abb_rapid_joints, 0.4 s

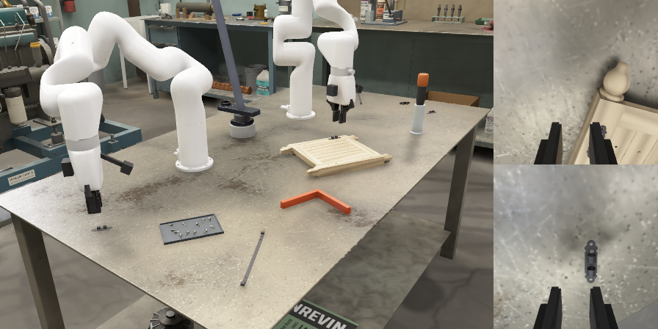R joints 22 -56 -95 129 -65 66 -85, 139 -762 73, 0 0 -100, 77 -64 0, 22. L joints 57 -11 -24 151 -7 39 -65, 350 132 101, 0 0 -100, 97 -25 0, 22. Camera 1088 -1303 596, -58 71 -39, 78 62 -3
T_ROB_R: MoveAbsJ [22.1,-56.4,-94.6,129.0,-64.8,66.3,-85.5], vmax, fine, tool0;
T_ROB_R: g_MoveTo 22.4;
T_ROB_L: MoveAbsJ [57.2,-11.2,-23.5,151.4,-6.9,39.0,-65.0], vmax, fine, tool0;
T_ROB_L: g_MoveTo 21.6;

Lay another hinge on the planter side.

T_ROB_R: MoveAbsJ [22.1,-56.4,-94.6,129.0,-64.8,66.3,-85.4], vmax, fine, tool0;
T_ROB_L: MoveAbsJ [42.5,-25.8,-22.8,161.7,-14.3,43.2,-42.0], vmax, fine, tool0;
